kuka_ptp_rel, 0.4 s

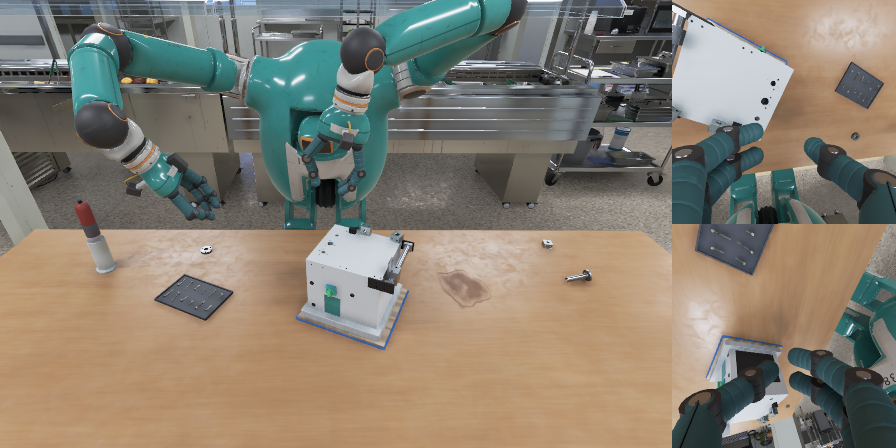R joints -62 145 70 80 149 -79 -167, 449 -217 230, -31 48 -82, -95 -17 26, 8, tips 0 -13 145, 12 12 147, -12 12 146. L joints 136 53 -104 98 -49 65 -30, 453 26 293, -5 -23 -97, -1 -97 23, 34, tips 0 26 145, 12 -25 146, -12 -25 147. Torso joints 450. Base. Camera 1094 40 607, -84 0 -54, 0 100 0

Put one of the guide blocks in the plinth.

R: PTP_REL {A1 2.27, A2 -1.55, A3 0.40, A4 1.47, A5 -0.45, A6 -0.40, A7 1.16}
R: GRIP(8.2)
L: PTP_REL {A1 6.24, A2 13.98, A3 -12.44, A4 13.28, A5 -1.39, A6 -14.06, A7 31.72}
L: GRIP(34.4)
SET_torso({t1 -6.7})
